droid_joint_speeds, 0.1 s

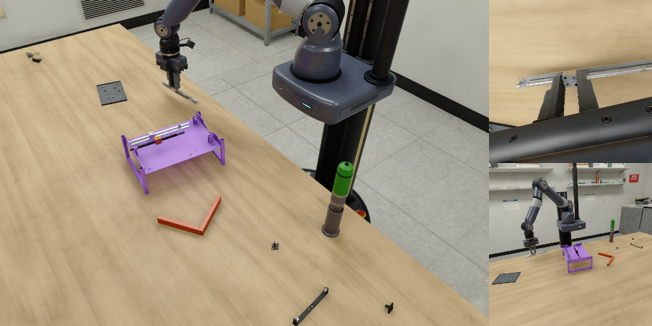R joints 55 65 76 0 39 107, 351 -417 64, 0 0 -100, -30 95 0, 18. Torso joints 590. Base. Camera 930 760 842, -45 -59 -67, -80 61 1

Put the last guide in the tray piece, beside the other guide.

[-0.31, -0.40, 0.30, -0.02, 0.10, -0.17, 1.00, -0.001, 0.000, 0.000, 0.00]
